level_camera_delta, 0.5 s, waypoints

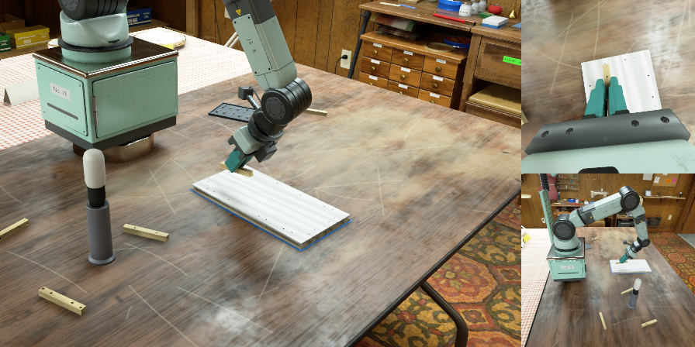R -26 581 1166, -42 81 42, 70 -1 71, 10. Camera 655, 2 46 89, 100 -5 0

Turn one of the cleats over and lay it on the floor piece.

R475536466513498510490
